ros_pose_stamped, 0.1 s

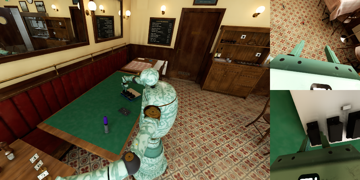R 434 -684 62, 0 -1 -100, -75 66 0, 33. L 326 760 266, -50 50 -71, 71 71 0, 71. Base. Camera 140 805 996, 8 -85 -52, -99 -12 4
right_pose: {position: {x: 0.4336, y: -0.6836, z: 0.0620}, orientation: {x: 0.415, y: -0.910, z: 0.003, w: 0.001}}
right_gripper: {position: 0.0330}
left_pose: {position: {x: 0.3263, y: 0.7601, z: 0.2657}, orientation: {x: -0.354, y: -0.853, z: -0.146, w: 0.353}}
left_gripper: {position: 0.0705}
base: {forward: 0.0000, left: 0.0000, turn_left: 0.000}

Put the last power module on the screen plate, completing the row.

right_pose: {position: {x: 0.4332, y: -0.6845, z: 0.0618}, orientation: {x: 0.415, y: -0.910, z: 0.002, w: 0.000}}
right_gripper: {position: 0.0230}
left_pose: {position: {x: 0.3262, y: 0.7596, z: 0.2661}, orientation: {x: -0.354, y: -0.853, z: -0.146, w: 0.354}}
